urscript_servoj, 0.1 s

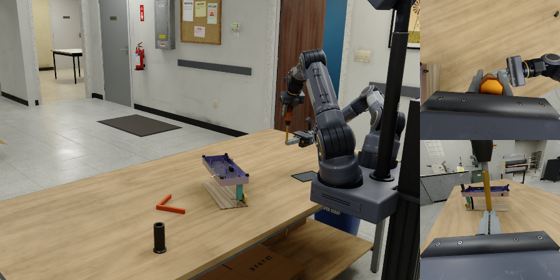R joints 49 66 31 81 38 63 44, 540 -188 192, 25 96 -11, 97 -25 0, 2. L joints -45 56 -6 64 -20 50 21, 551 -182 342, 37 -21 -91, -49 -87 1, 29. Torso joints 594. Base. Camera -645 1482 793, 70 -66 -28, -69 -73 1
servoj([0.8534, 1.1595, 0.5373, 1.4135, 0.6577, 1.0932, 0.7718]) # right
rq_move(251) # right
servoj([-0.7927, 0.9698, -0.1031, 1.1250, -0.3419, 0.8699, 0.3589]) # left
rq_move(188) # left
set_torso([0.594])
set_base([0.000, 0.000, 0.0000])

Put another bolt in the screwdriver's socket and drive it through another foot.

servoj([0.8549, 1.1638, 0.5398, 1.4105, 0.6608, 1.0992, 0.7712]) # right
rq_move(218) # right
servoj([-0.7908, 0.9722, -0.1007, 1.1212, -0.3395, 0.8724, 0.3568]) # left
rq_move(254) # left
